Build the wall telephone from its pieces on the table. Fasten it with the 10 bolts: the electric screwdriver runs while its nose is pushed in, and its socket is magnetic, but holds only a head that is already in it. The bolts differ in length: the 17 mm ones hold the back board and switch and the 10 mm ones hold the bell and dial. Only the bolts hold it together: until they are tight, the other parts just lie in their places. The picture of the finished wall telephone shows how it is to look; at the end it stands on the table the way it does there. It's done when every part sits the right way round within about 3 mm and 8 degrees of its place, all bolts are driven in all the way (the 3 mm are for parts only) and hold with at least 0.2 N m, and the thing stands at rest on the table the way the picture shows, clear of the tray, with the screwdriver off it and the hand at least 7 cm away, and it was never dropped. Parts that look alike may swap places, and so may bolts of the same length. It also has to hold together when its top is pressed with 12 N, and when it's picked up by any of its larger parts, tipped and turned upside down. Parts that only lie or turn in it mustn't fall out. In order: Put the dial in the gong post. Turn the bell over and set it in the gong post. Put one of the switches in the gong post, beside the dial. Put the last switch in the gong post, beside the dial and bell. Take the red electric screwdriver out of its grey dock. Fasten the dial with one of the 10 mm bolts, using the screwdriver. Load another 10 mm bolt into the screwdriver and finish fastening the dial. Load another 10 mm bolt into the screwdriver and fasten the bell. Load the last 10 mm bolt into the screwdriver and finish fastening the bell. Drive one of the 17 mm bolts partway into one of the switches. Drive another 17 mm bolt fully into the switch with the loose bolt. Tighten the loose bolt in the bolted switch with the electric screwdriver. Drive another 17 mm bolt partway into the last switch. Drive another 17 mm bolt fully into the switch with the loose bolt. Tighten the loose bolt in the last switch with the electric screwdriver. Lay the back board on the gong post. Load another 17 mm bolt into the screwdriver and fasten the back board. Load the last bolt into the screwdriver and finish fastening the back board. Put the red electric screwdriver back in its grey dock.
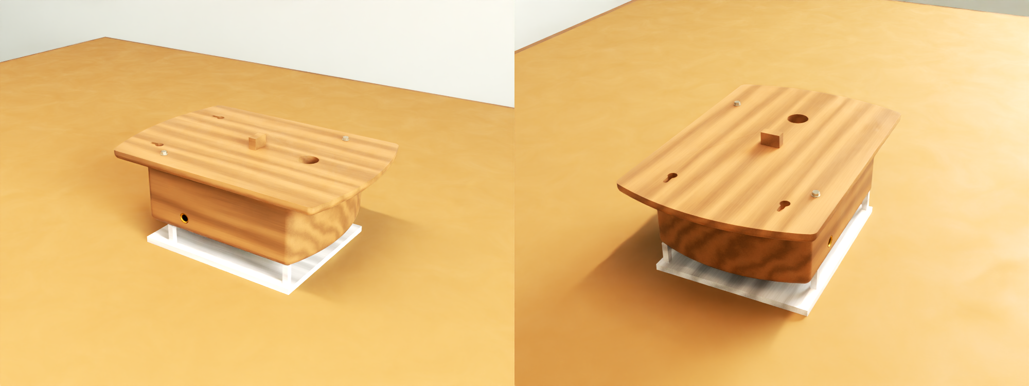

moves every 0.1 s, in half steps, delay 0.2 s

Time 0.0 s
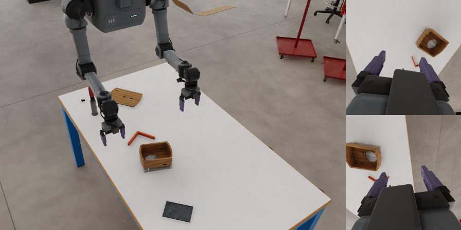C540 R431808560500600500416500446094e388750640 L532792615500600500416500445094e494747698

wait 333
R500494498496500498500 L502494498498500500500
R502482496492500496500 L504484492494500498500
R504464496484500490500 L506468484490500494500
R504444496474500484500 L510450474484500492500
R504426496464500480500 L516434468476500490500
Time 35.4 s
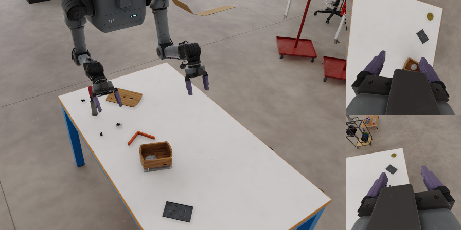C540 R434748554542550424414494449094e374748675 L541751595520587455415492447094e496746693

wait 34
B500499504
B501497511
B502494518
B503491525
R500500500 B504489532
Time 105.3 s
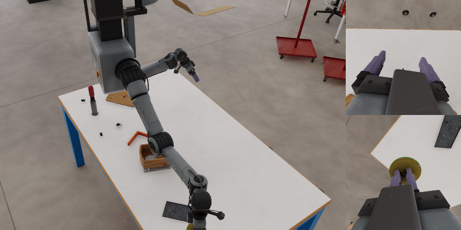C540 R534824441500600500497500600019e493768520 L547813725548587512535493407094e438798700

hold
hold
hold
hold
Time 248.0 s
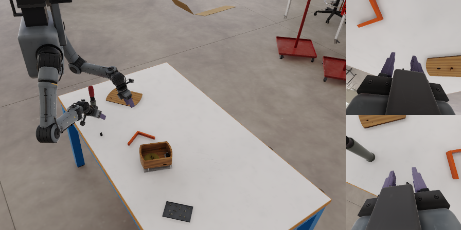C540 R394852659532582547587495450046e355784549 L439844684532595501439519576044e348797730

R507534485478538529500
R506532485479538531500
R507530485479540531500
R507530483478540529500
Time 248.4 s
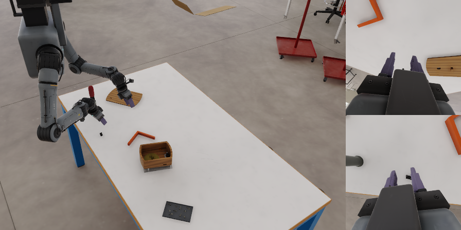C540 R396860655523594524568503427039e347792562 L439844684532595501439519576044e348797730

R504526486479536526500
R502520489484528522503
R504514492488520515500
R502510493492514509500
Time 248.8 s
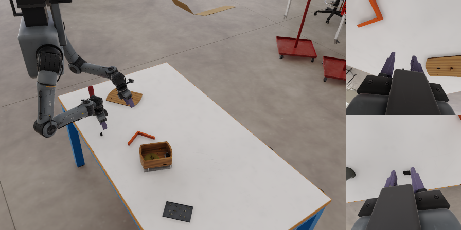C540 R398866652506600505544502410039e338798580 L439844684532595502439519576044e348797730

R502504495495506504496
R500502500499502503500
R500500500500500500500
R500500500500500500506
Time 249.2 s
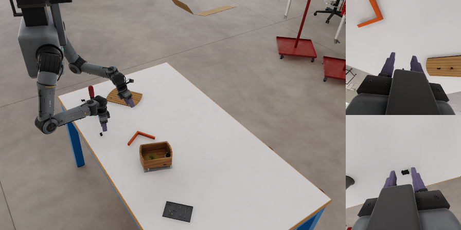C540 R398868651500600500536500407042e338798584 L439844684532595501439519576044e348797730

hold
R500500500
hold
hold
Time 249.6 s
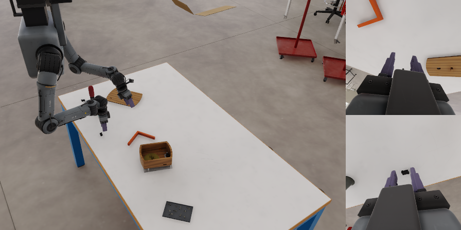C540 R398868651499600500535501406038e338798584 L439844684532595501439519576044e348797730

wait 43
R500500500500502500503
R502500499500508500500
R503500501500516500497
R503502501500528500500
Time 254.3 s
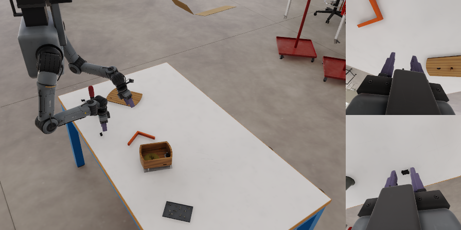C540 R398868651499600500533501406038e338798584 L439844684532595501439519576044e348797730

R503502501500538500493
R503502501500544500500
R503502503500548500492
R503502503500550500500
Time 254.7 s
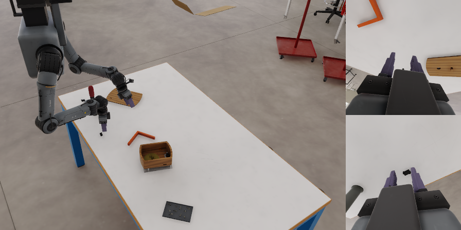C540 R399869651499600500506501400034e338799584 L439844684532595501439519576044e348797730

R503502503500550500500
R503502503500550500500
R503502503500550500497
R504502501499548498500
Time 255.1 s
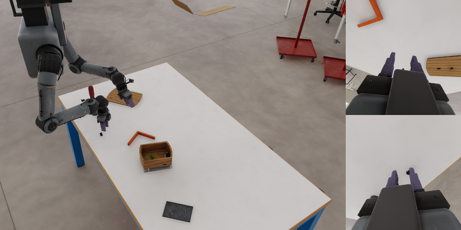C540 R400869651499600501467501405033e339799586 L439844684532595501439519576044e348797730

R504504501499548498500
R503504501500550500500
R503502503500550500500
R503502503498550501500
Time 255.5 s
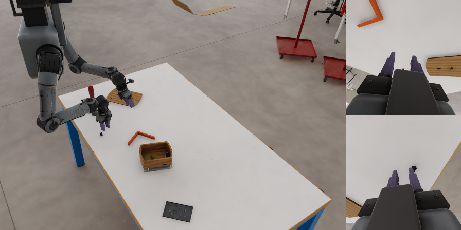C540 R400870651500600501434501425030e339799587 L439844684532595501439519576044e348797730

R505502502500546500503
R503502503500540500500
R501502502500532500500
R503500501500522500500
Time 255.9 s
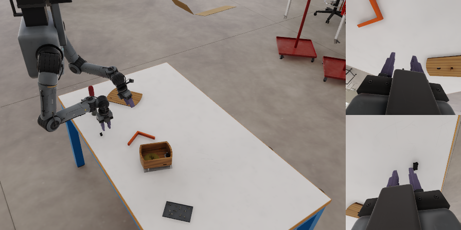C540 R401870652500600501412500453030e340800590 L439844684532595501439519576044e348797730

R502500499500514500495
hold
hold
R500500500500500500505
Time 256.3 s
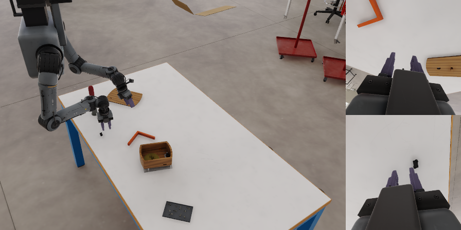C540 R401870652500600501407500463033e340800591 L439844684532595501439519576044e348797730

hold
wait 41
R496502499
R490504495
R480510490
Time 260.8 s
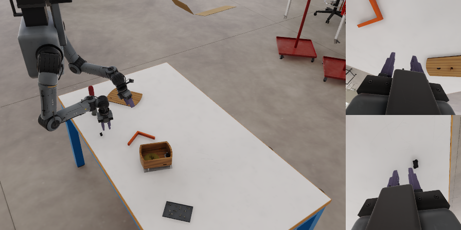C540 R401870652500600501407500464028e340800591 L439844684532595501439519576044e348797730

R470514485
R467520484
R470526485499500498500
R480526490
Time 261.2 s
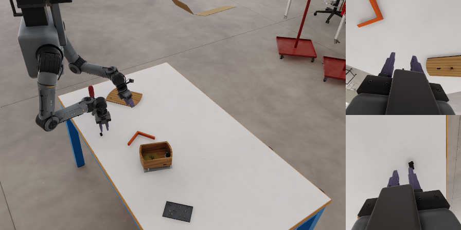C540 R396873649500600501407500464028e335799589 L439844684532595501439519576044e348797730

R490524495
R497520497
R499514498
R500508500
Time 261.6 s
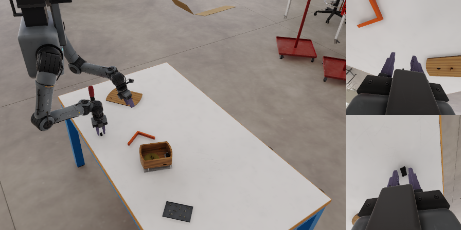C540 R392878647501600500407501463028e331798590 L439844684532595501439519576044e348797730

hold
hold
hold
hold
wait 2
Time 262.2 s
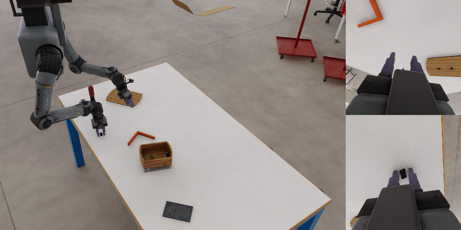C540 R392880647501600500407501463028e330798591 L439844684532595501439519576044e348797730

hold
R500500500500500500492
hold
R500500500500500500492
hold
R500500500500500500492
hold
R500500500500500500493
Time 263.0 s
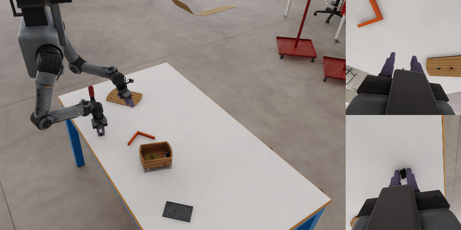C540 R392880647501600500407501463015e330798591 L439844684532595501439519576044e348797730

hold
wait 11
R500496500
R500488500
R502472499
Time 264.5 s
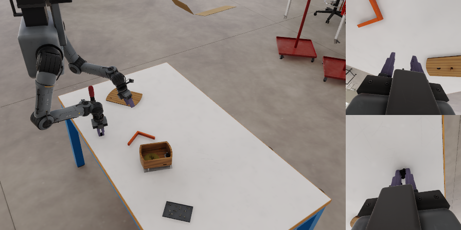C540 R392880647500600500407501463015e330798590 L439844684532595501439519576044e348797730

R502460499
R500446500
R497436499
R497428499
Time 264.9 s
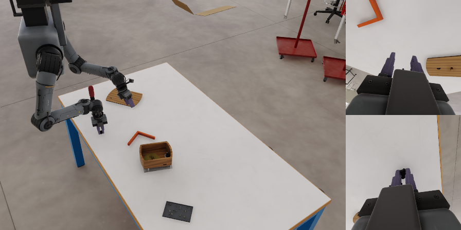C540 R393873647501600501407501464015e335798584 L439844684532595501439519576044e348797730

R498424501
R498430501e553494458
R499440498
R498454501
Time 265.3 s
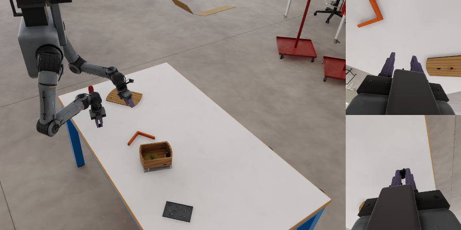C540 R392856647501600501407501463015e348797573 L439844684532595501439519576044e348798730

R498470501
R501486502
R500496500
hold
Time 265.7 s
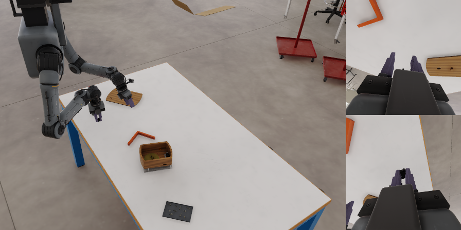C540 R392847647501600500407501463015e352796570 L439844684532595501439519576044e348798730

hold
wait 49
R506500498
R514498493500504500500
R528498484501508497500
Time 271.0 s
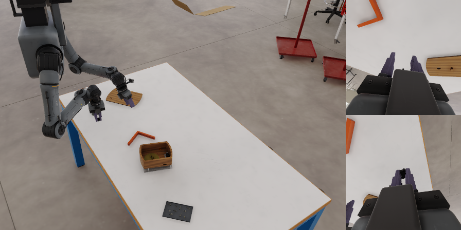C540 R392847647501600500407501463015e352796570 L439844684532595501439519576044e348798730

R546496474501512496500
R560494465501516496500
R572494456502520493500
R578494450501522491500
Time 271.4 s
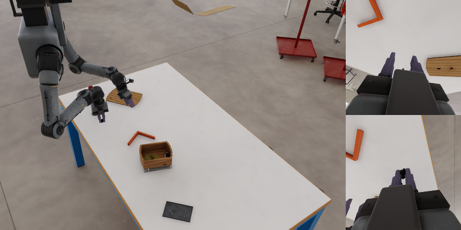C540 R402846642503600501404503472015e350796571 L439844684532595501439519576044e348798730

R584492448502524493500
R586490449502524493500
R585492452501522491500
R584494450501522491500
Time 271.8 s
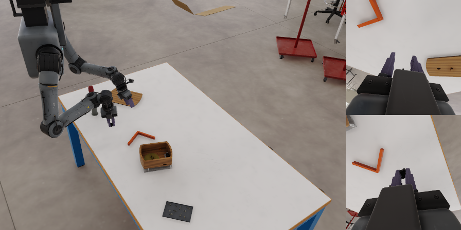C540 R420845630508600502401508490015e349798576 L439844684532595501439519576044e348798730

R584494450502522493500
R584494450500524494500
R582494451500524494500
R580494449502522493500
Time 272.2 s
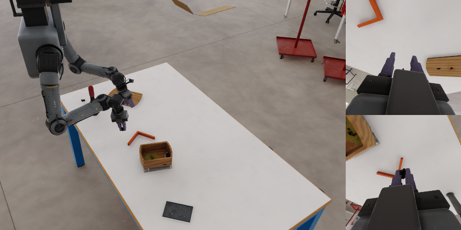C540 R439843619514599501401514507015e354800584 L439844684532595502439519576044e348798730

R576494451502520493500
R579496452501514496500
R583498452
R585500452499494503500
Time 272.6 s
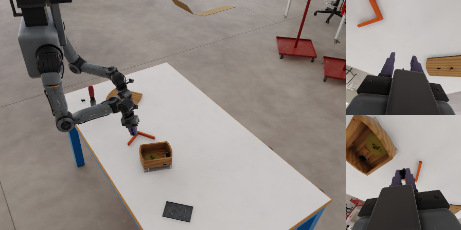C540 R456842608518598501404517522015e364801593 L439844684532595502439519576044e348798730

R584506454499484509500
R582510455498476511500
R578514456498472513500
R572514458498472513500
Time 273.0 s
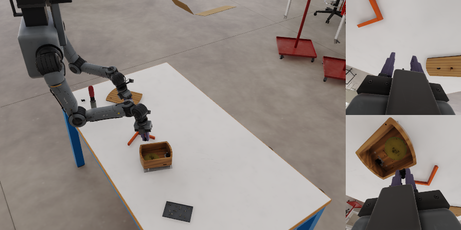C540 R475844598512599501401511512015e382797599 L439844684532595502439519576044e348798730

R565512463498476511500
R553508469496480508500
R536506477498486505500
R519506487499492503500
